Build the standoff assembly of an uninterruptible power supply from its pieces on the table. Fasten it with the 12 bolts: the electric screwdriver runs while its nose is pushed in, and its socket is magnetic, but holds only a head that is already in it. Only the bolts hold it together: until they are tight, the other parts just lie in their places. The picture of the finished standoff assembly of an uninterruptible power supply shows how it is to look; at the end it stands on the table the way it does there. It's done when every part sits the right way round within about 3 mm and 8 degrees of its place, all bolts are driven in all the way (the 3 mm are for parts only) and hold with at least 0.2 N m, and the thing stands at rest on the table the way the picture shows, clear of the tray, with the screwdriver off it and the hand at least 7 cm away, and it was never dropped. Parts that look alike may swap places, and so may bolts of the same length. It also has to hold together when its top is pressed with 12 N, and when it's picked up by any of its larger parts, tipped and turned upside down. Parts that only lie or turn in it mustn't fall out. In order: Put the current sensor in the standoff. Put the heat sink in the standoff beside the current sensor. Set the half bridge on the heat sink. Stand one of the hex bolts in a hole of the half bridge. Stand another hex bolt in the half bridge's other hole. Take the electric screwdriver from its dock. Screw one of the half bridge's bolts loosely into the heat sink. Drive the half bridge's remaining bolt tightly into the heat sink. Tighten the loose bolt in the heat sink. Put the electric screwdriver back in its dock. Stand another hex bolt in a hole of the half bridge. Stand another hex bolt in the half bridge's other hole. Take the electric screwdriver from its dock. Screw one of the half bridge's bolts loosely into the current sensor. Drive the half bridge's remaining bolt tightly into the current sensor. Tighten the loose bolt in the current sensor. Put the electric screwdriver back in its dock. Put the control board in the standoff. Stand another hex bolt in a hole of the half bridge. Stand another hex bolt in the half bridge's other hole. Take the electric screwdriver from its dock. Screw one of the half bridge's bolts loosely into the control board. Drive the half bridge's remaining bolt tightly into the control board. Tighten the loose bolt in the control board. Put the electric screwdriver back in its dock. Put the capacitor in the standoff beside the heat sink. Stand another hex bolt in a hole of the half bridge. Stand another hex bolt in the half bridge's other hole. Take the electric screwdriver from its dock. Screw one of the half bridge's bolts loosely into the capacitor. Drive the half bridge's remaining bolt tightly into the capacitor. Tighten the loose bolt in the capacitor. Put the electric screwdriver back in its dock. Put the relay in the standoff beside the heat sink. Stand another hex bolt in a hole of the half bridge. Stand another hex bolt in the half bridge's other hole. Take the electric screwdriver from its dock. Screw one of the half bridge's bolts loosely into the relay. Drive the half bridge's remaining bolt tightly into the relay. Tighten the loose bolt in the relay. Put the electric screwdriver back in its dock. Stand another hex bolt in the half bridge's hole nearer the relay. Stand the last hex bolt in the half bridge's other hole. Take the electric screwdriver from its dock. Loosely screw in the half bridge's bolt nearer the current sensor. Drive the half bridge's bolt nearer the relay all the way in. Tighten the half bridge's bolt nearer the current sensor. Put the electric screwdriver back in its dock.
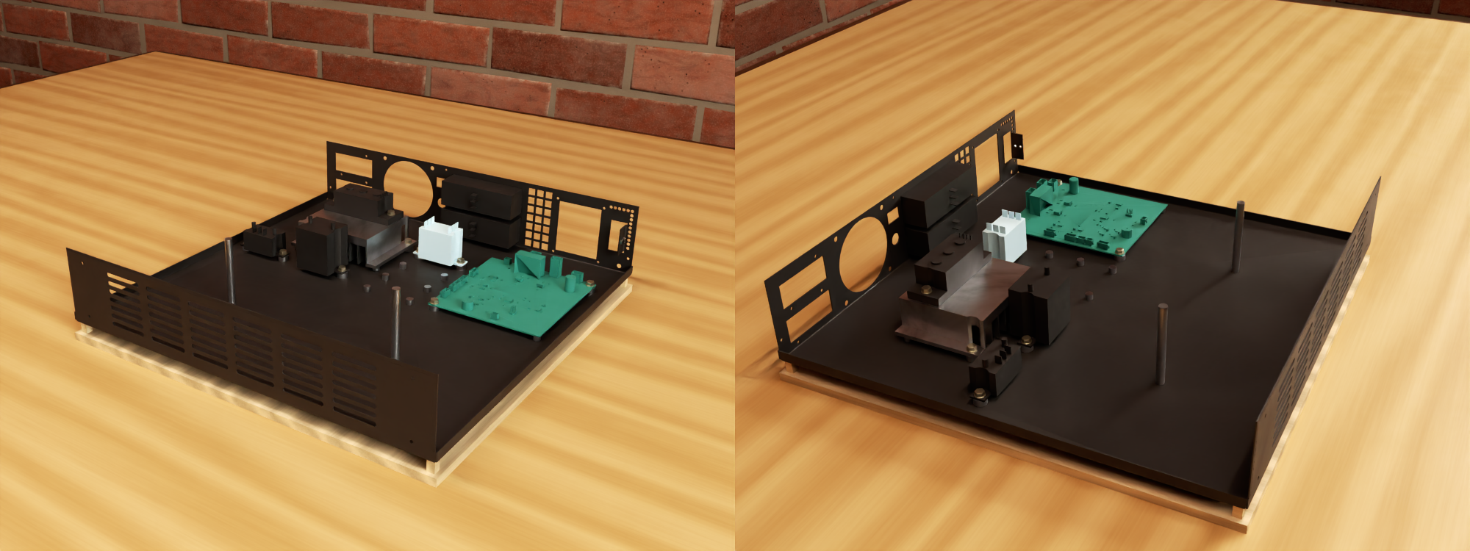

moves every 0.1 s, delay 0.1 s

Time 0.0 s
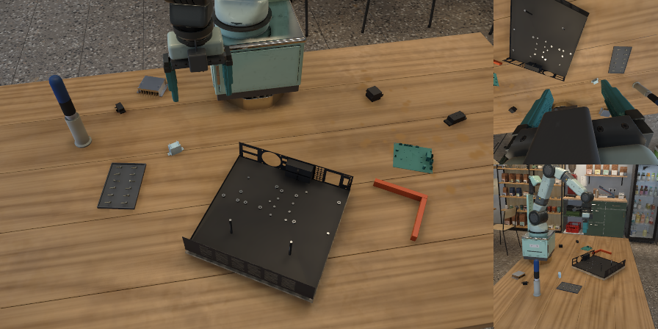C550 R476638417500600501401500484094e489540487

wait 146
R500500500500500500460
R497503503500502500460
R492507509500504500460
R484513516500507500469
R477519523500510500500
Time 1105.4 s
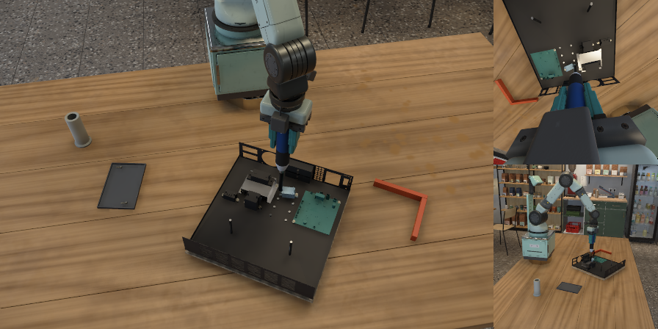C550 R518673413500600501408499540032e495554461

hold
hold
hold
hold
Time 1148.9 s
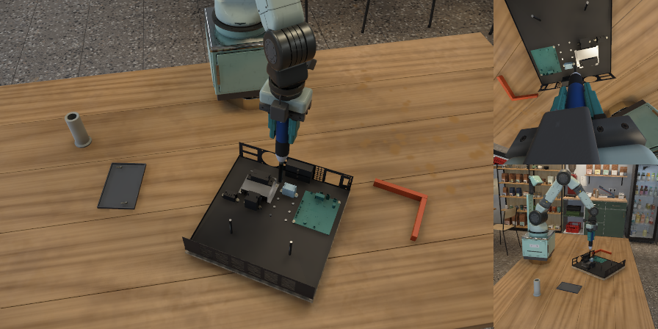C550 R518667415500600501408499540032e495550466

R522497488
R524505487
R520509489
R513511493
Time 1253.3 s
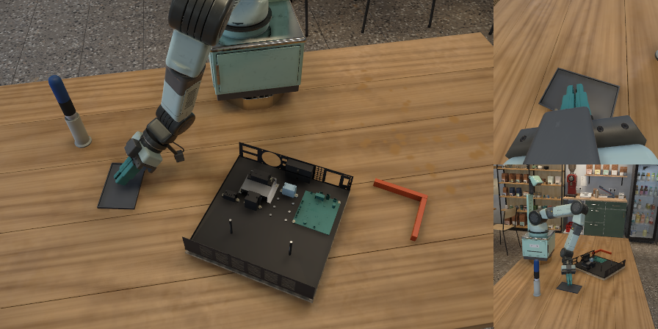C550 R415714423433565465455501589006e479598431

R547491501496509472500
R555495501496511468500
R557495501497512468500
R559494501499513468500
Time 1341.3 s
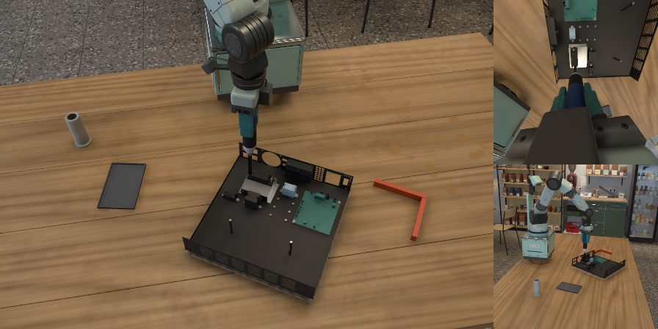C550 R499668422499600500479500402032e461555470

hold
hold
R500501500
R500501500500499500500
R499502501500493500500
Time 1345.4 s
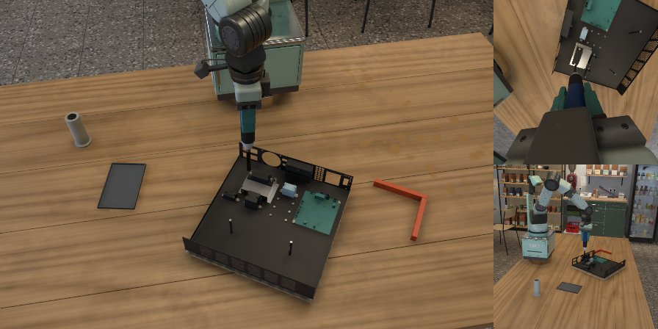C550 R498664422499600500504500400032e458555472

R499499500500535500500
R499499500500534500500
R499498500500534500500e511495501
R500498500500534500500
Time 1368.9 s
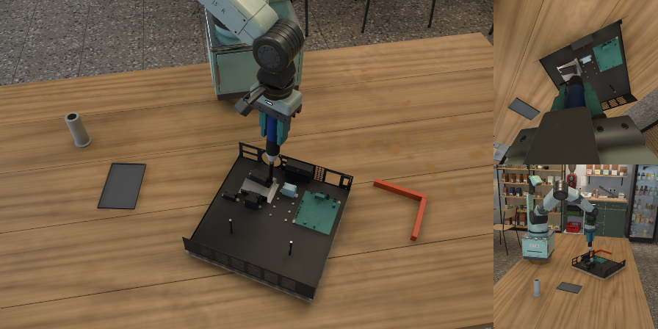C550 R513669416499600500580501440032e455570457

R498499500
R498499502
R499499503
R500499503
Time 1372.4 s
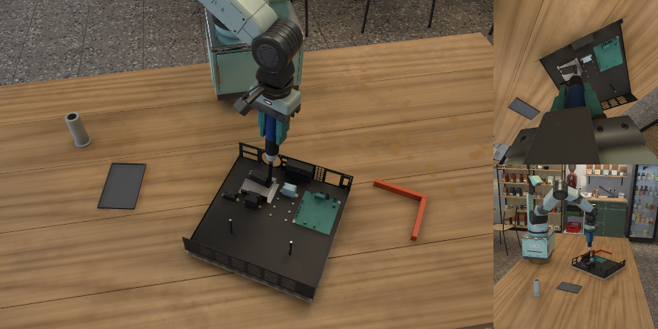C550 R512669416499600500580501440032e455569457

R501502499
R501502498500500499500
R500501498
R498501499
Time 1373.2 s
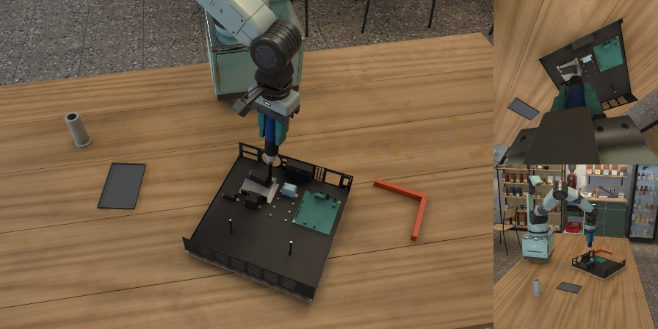C550 R512669416500600500580500440032e455569457

R501501502
R502502502
R503502501
R503501499
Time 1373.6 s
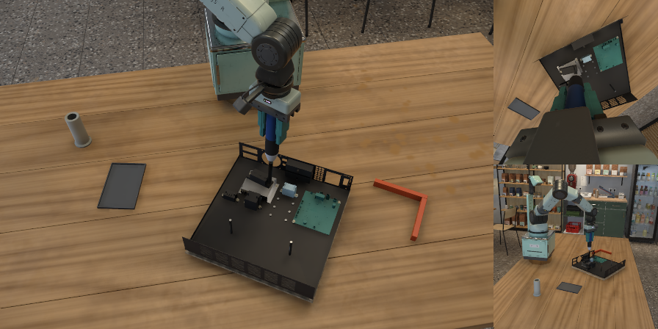C550 R512669416499600499580500440032e455568458

R502501498
R501502497
R500502497
R498501498
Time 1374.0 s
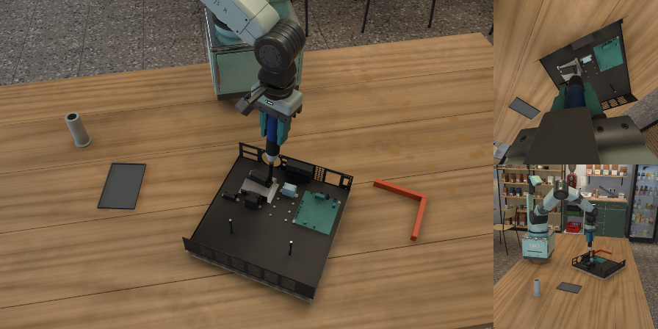C550 R513669416498600500580501440032e456569457

R497501499
R497501501
R499501502
R501501502
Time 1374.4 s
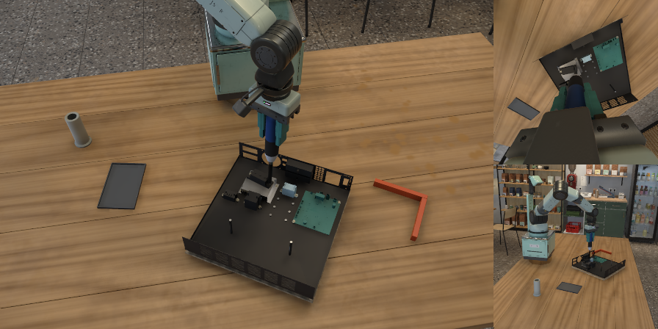C550 R512669415500600500580500440032e455569457

R502501501
R501500501
hold
hold
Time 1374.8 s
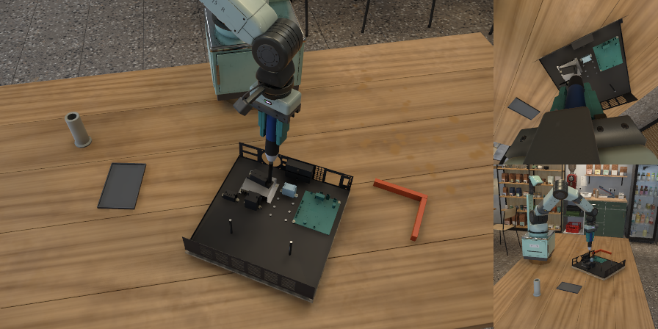C550 R512669416499600499580500440032e455569457

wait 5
R500501500
R501501501
R502501502
R502501501
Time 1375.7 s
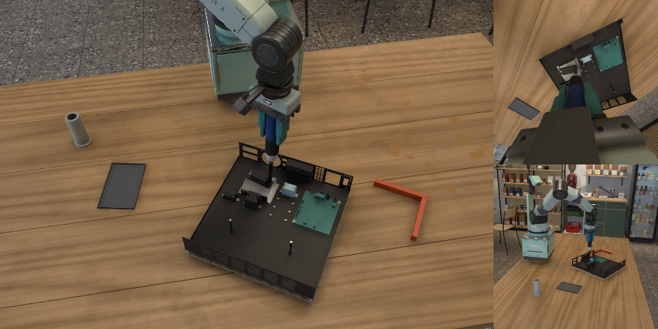C550 R512669416499600499580500440032e455569458

R502501499
R502501498
R501501498
R499501498
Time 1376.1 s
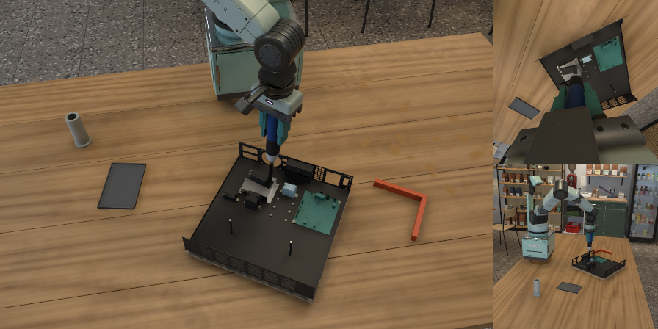C550 R513669416498600500580501440032e456569457

R498502498
R497502499
R497501501
R498501502
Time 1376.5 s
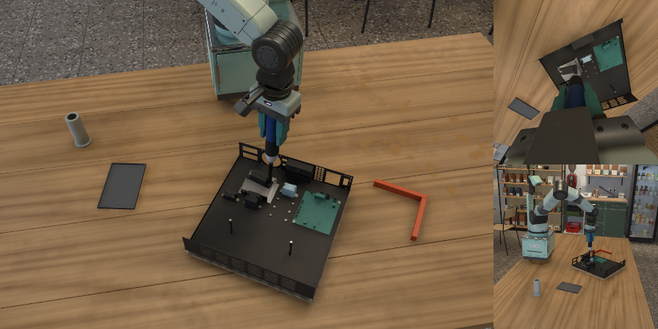C550 R512669415499600500580501441032e455569457

R500501503
R501501503
R502501503
R503501501
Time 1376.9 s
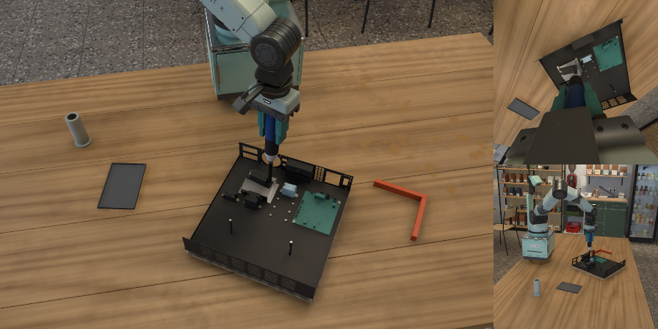C550 R512669416500600499580500440032e455568458

R503502500
R502502498
R501501497
R500501498
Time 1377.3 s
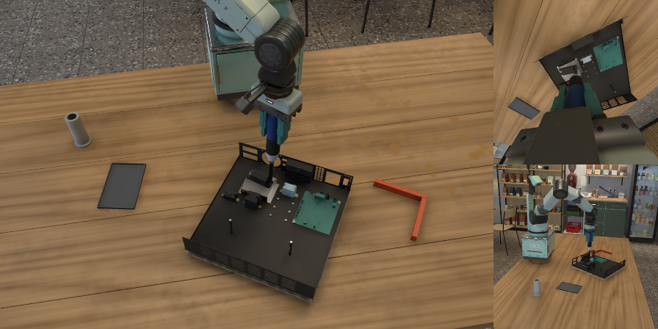C550 R513669416498600499580501440032e457568457

R499501500
R498501501
R499500501
hold
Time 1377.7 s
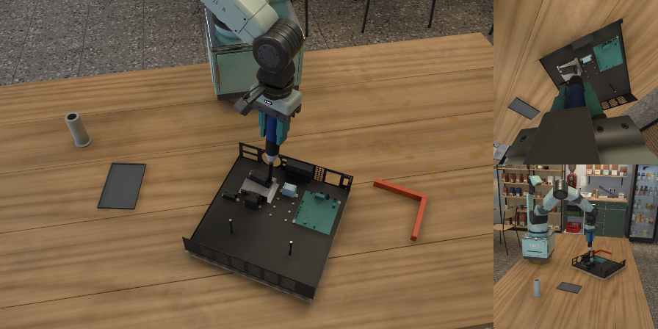C550 R512669416499600499580500440032e456568457

hold
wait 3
R500500500
R500498500
R500496500
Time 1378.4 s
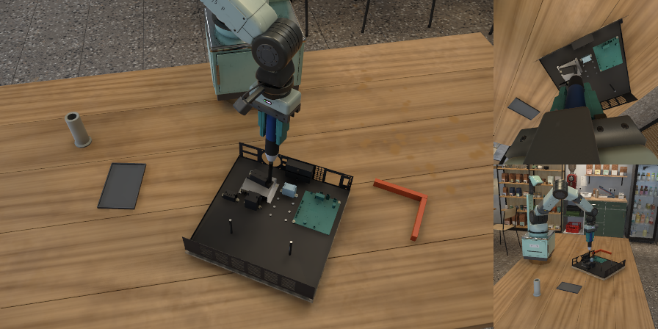C550 R512669416499600499580500440032e456568458

R500494500
R500493499
R500494499
R501494500
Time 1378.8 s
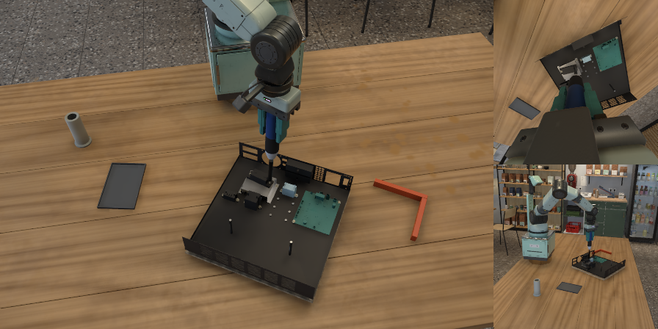C550 R512667416500600500580500440032e455568458

R502493500
R503493499
R503492498
R502492498500502500500
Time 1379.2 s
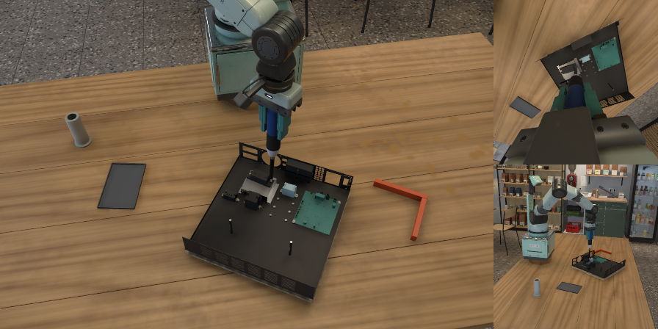C550 R513664416500600500580500440032e456567459

R501494499500515500500e504495502
R501497500500528500500
R500499500500533500500
R500500500500534501500
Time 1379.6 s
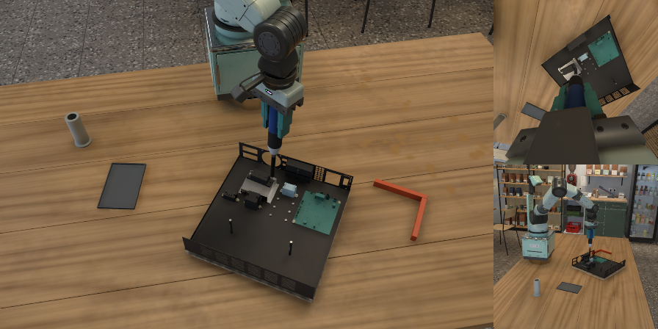C550 R514662415500600500565500424032e458564460

R500499500500534501500e512490504
R500498499500534500500
R500499499500534500500
R500499500500534500500
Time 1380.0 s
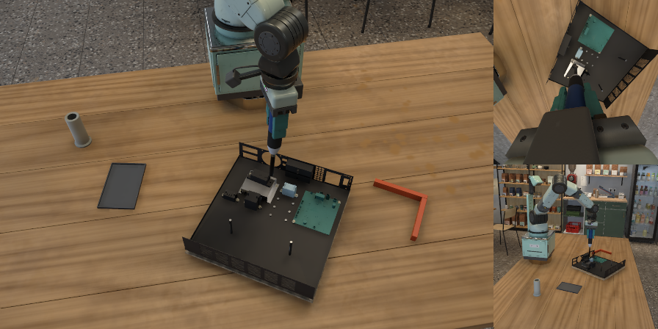C550 R514662415499600500518500402032e463560462

R500499500500534500500
R500499499500535500500
R500499499500534500500e512493503
R501499500500534500500
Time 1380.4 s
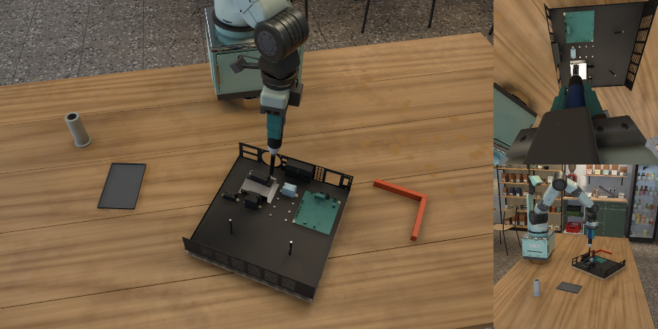C550 R514662415499600500472500404032e470556464

R500498500500534501500
R500498500500534500500
R500499499500534500500e510495503
R500499500500535500500
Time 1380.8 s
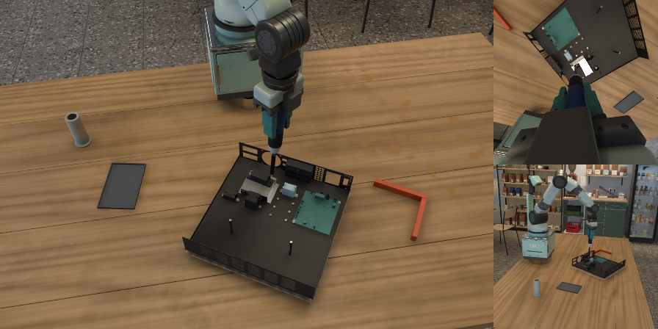C550 R514662415499600501423500436032e475553466

R500499500500534500500
R500499500500534500500
R500499499500534500500
R500498499500535500500e509497502
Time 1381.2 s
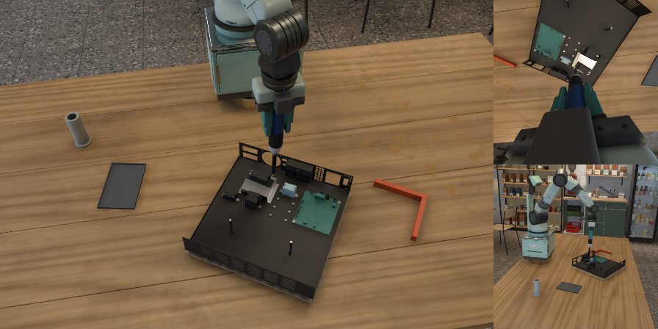C550 R514662415500600501401500483032e480551467

R500499500500534500500
R501499500500531501500
R500499500500520501500
hold
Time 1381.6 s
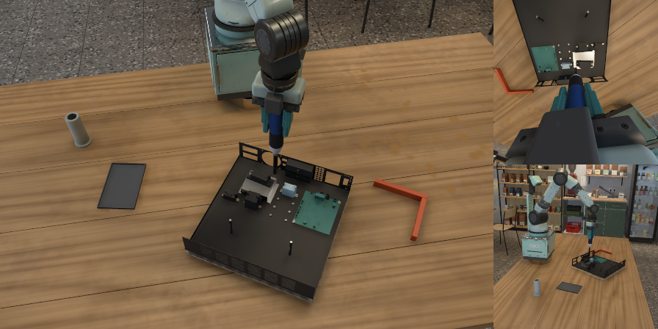C550 R514662415499600501406499535032e485549468

hold
hold
hold
hold
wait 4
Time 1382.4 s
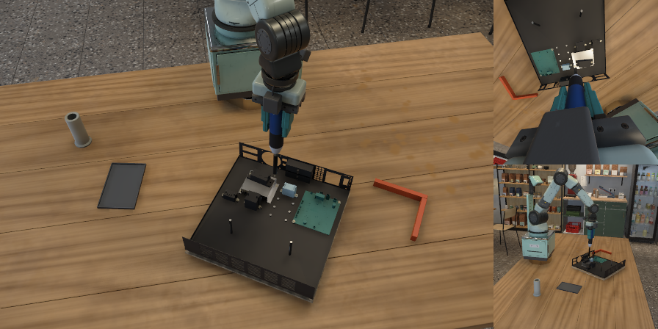C550 R514662415499600501408499540032e486549468

hold
hold
hold
hold
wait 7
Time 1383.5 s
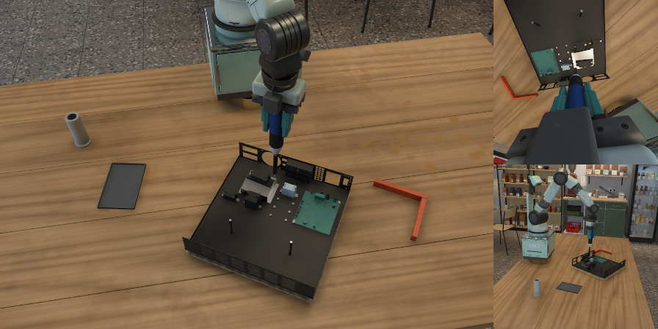C550 R514662415499600501408499540032e486549468

R501499500499500500500
R501498500497500501500
R500498500497500501500
hold
hold
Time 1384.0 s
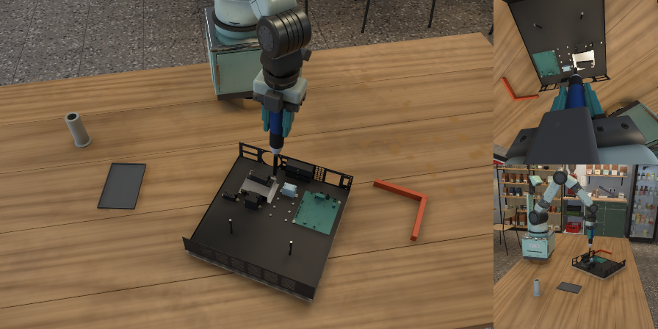C550 R514662415498600498408499540032e487548469

hold
hold
hold
hold
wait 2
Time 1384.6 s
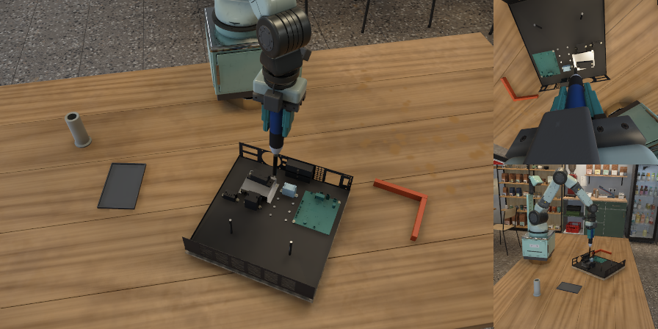C550 R514662415498600498408499540032e487548469

hold
hold
hold
hold
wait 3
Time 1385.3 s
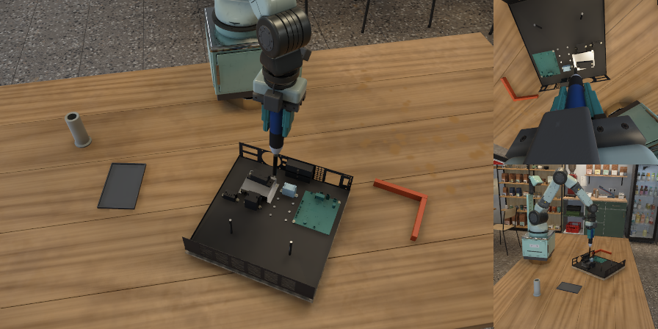C550 R514662415498600498408499540032e487548469

hold
hold
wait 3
R500500500
R499502500
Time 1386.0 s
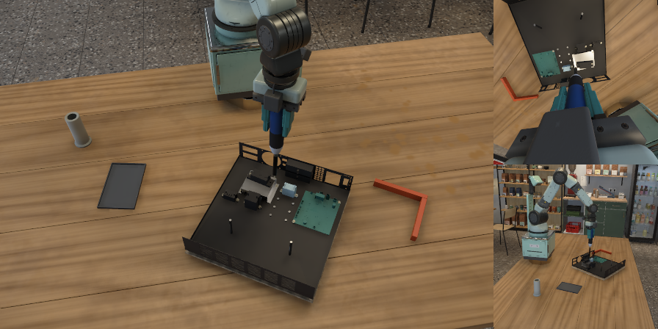C550 R514662415498600498408499540032e487548469

R498504500
R497504500
R497503501
R497503501
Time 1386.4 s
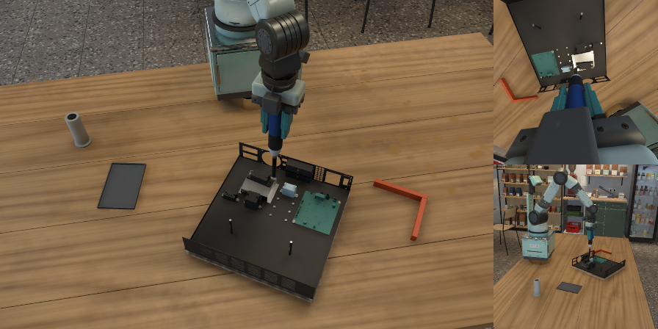C550 R513664415498600498408499540032e486549469

R498503500
R498502500
R499501501
R499500501
